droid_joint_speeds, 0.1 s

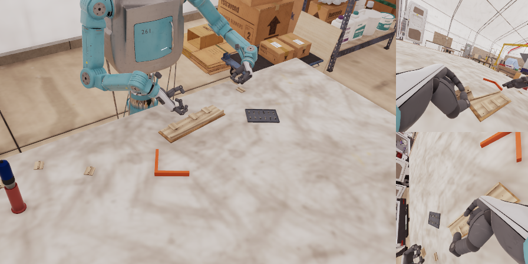R joints 13 13 -15 113 49 -67 91, 466 -36 130, 6 99 -13, 65 -14 -75, 30, tips 16 16 107, 16 78 107, 6 43 74. L joints 0 42 -2 97 117 -46 -19, 446 243 110, 2 -90 -43, -98 7 -20, 0, tips 18 -36 106, 19 -53 108, 7 -45 62. Torso joints 291. Base. Camera 1546 -823 1060, -60 48 -64, 58 81 6

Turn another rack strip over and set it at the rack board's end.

[-0.11, -0.14, 0.27, -0.01, 0.29, -0.09, 0.48, 0.69, 0.000, 0.000, 0.000, 0.000, 0.000, 0.000, 0.000, 0.000, 0.000, 0.19, -0.52, -0.20, -0.05, 0.09, 0.08, 0.03, 1.00, 0.000, 0.000, 0.000, 0.000, 0.000, 0.000, 0.000, 0.000, 0.000, 0.000, 0.000, 0.000, 0.00]
